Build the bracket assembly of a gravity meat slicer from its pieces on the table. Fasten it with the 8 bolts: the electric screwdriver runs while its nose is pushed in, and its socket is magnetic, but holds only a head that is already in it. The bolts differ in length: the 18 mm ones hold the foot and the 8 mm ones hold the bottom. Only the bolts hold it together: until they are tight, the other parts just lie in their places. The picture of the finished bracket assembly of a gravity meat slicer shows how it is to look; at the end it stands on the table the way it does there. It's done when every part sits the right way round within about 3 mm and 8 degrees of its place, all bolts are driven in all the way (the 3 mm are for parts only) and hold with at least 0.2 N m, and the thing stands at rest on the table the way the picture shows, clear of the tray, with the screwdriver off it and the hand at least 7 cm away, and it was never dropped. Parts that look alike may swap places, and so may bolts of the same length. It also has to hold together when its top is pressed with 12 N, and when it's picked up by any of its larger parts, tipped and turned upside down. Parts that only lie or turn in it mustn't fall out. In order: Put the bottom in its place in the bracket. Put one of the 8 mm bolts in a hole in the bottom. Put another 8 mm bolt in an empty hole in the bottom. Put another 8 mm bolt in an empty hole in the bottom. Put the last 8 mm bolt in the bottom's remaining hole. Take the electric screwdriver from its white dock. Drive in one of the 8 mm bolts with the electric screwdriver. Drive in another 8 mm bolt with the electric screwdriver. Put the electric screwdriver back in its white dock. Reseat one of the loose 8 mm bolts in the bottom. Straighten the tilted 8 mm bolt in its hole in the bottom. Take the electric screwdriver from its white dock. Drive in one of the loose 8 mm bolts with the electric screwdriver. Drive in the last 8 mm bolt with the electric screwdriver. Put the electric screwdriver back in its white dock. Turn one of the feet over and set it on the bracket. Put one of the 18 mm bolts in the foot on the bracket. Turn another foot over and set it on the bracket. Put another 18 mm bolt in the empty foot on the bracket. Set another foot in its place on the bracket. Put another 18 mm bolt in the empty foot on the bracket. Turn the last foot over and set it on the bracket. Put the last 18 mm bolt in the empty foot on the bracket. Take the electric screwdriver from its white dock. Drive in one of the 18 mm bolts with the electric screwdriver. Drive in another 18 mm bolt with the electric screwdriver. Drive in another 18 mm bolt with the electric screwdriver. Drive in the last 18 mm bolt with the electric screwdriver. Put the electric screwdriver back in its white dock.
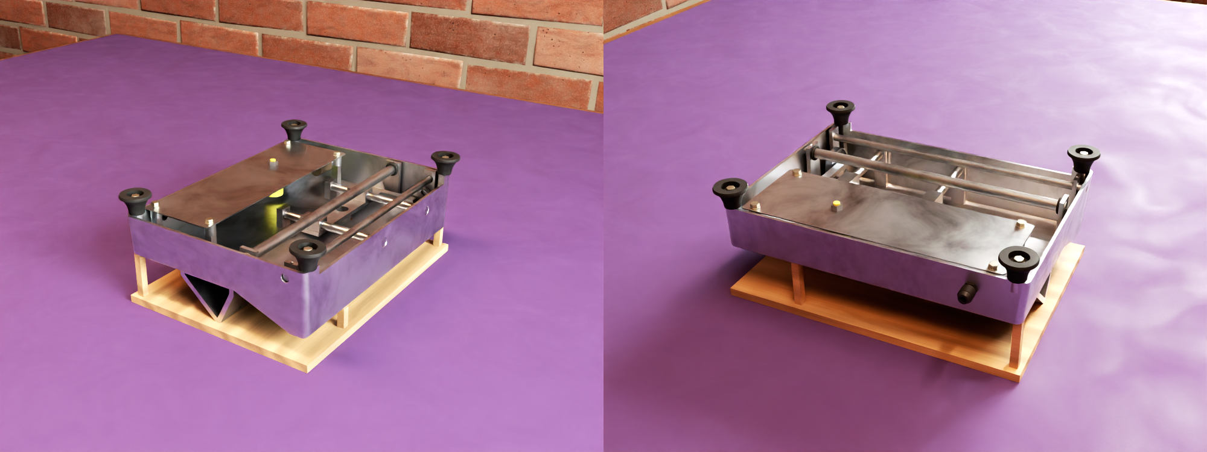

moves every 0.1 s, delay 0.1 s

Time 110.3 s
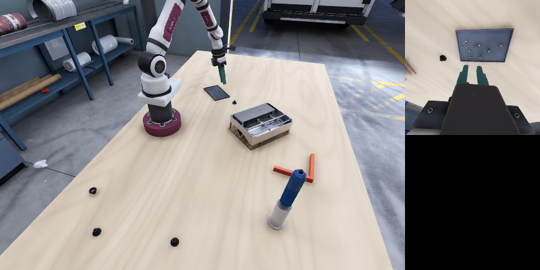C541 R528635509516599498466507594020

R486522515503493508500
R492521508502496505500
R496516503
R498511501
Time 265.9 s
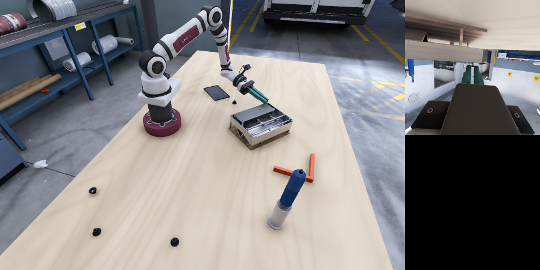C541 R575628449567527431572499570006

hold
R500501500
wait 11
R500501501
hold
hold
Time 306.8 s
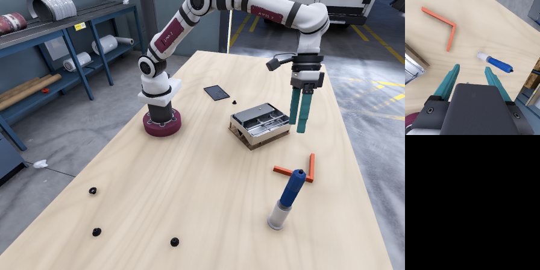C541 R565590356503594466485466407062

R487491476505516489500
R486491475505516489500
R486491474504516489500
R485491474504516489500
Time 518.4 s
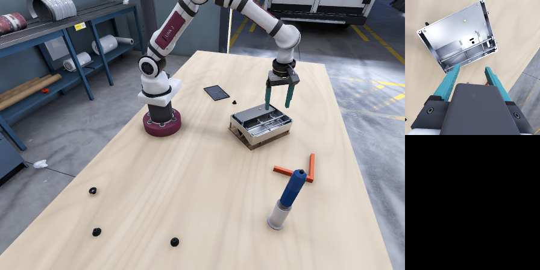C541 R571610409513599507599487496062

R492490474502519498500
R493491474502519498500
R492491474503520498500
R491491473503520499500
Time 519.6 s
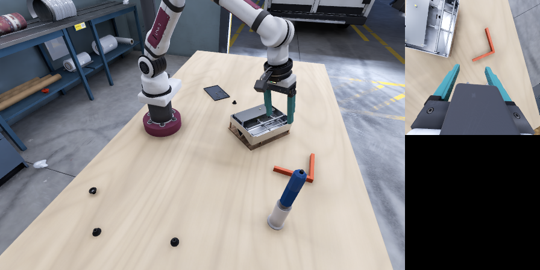C541 R560597375528596502557485419062

R492490471502520498500
R491489471502520498500
R491489472502519497500
R491491472502519497500
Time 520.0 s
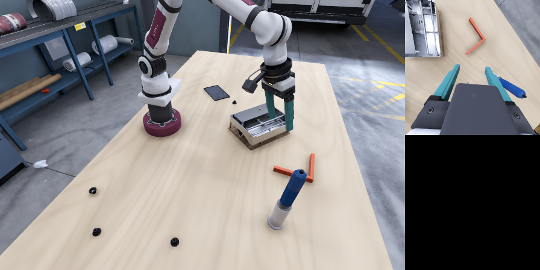C541 R557593364531595498534487407062

R491491472502520498500
R491491472502520498500
R492490472502520498500
R492490471502520498500
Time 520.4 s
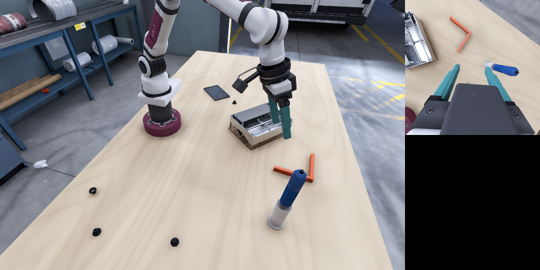C541 R553588351533594492502490400062

R491491471503520498500
R491492472503519498500
R491492473502519498500
R491491473502520498500
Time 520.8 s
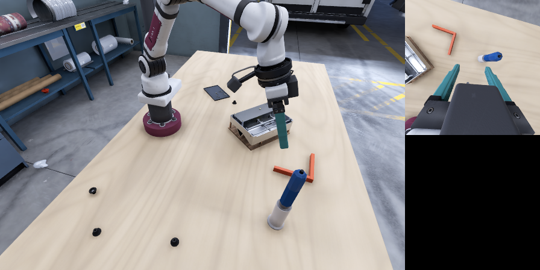C541 R549584339532594487474495404062

R491490473502519497500
R493492477501516498500
R495495482501513498500
R498501486501510499500
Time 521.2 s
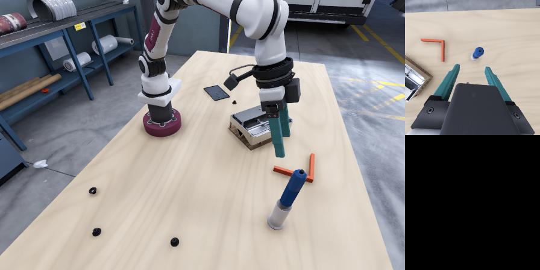C541 R547581330532593482453499412062

R500506489500507499500
R502508493
R503507497500501500500
R503505499
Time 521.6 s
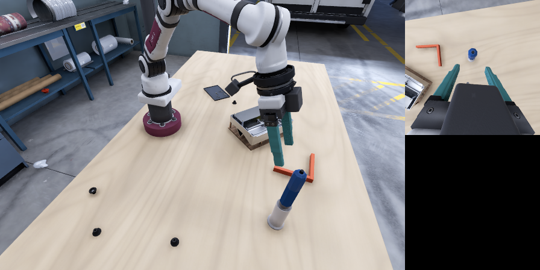C541 R547584326531593480446500416062

R502505499
R501504499
R501503500
R501502500
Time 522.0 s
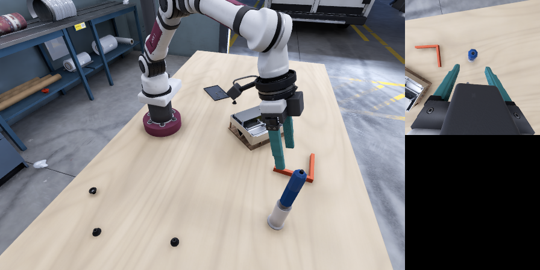C541 R548585326531593480446500416062

hold
R500501499
hold
R500500500
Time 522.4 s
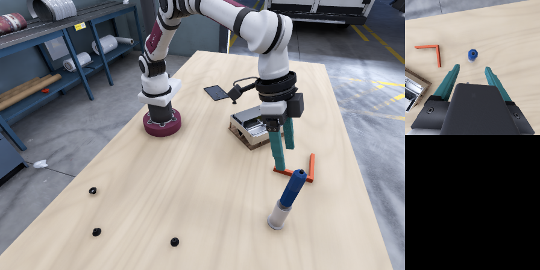C541 R548586326531593480446500416062

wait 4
R502503499
R504507498
R506514497
R508520496500501500482
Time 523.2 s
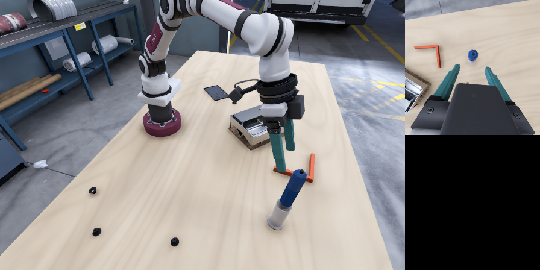C541 R549588325531593480446500416062

R511527494
R513532492
R512534493
R511533495
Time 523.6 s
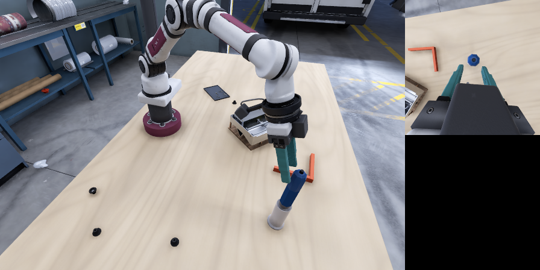C541 R553598323530593480445500416044

R509527495
R507520495
R505514496
R503509498
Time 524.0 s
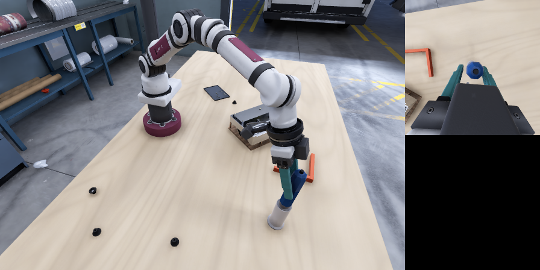C541 R557610321531593480445500416044

R502505498
R502504499
R501504499
R501503499
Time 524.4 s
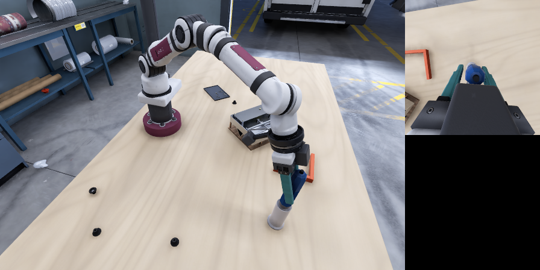C541 R558613320531593480445500416044

hold
hold
R500501500
hold
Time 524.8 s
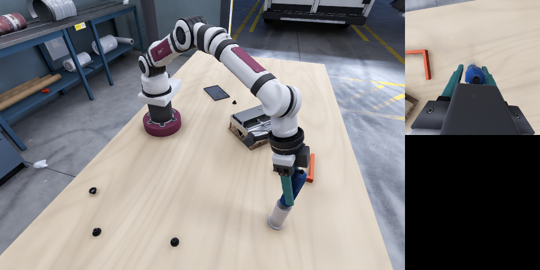C541 R558614320531593480445500416044

hold
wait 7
R498500500
hold
hold
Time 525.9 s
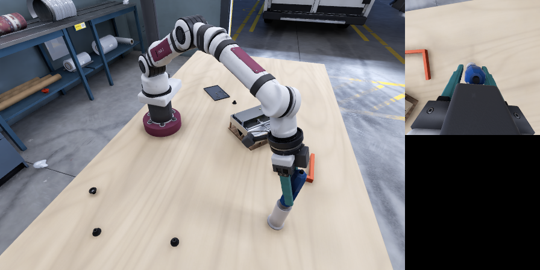C541 R557614320531593480445500416044

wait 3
R500500500500500500460
R500500500500500500460
R500500500500500500460
R500500500500500500460
R500500500500500500471
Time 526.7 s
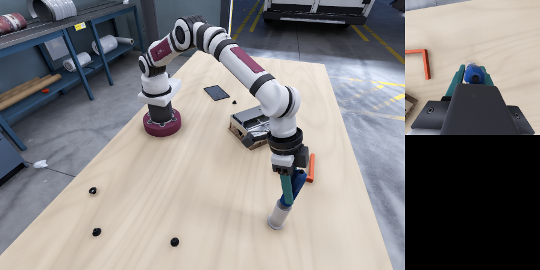C541 R557614320531593480445500416029

hold
hold
R500497500
R500492500
R500483500
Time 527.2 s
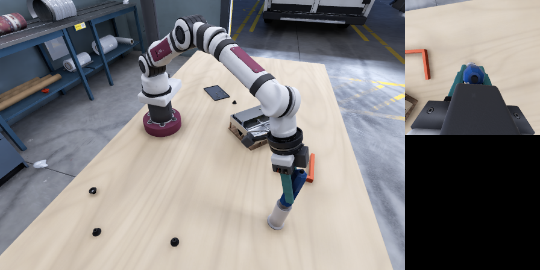C541 R557613320531593480445500416029

R500475499
R500467499
R500462499
R501462500
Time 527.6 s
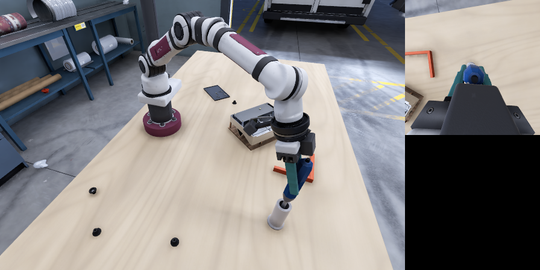C541 R557600320531593480445500416029

R501466501
R500474501
R500480501
R500486500
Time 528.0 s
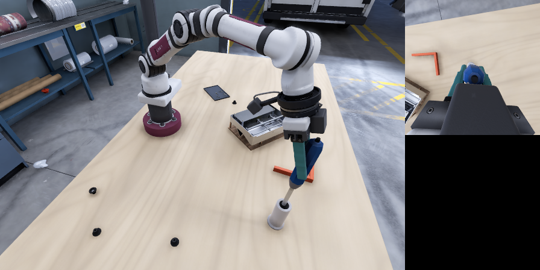C541 R557590320531593480445500416029

R501489500
R500490499
R500491500
hold
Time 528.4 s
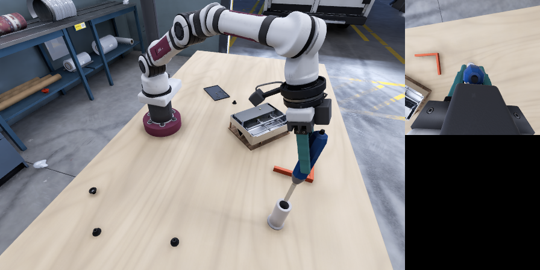C541 R557585320531593480445500416029

R500498500
hold
hold
hold
R500499500
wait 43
R500496501
R499490503500499500500
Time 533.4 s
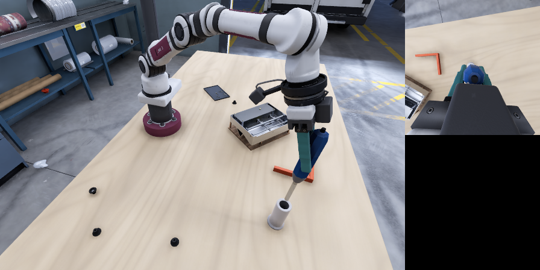C541 R557584320531593480445500416029

R500489510500496500500
R503493520500492500500
R505498530500487500500
R507499538500482500500
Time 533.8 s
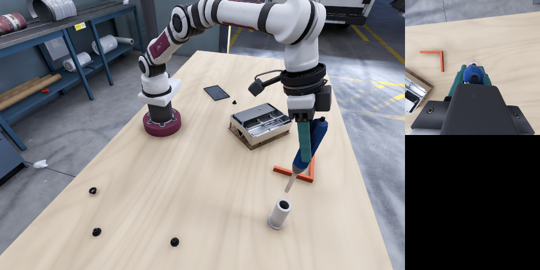C541 R558581326532593482452500412029

R508500543500480500500
R510501544501480500500
R510502543501480500500
R510503541501480500500
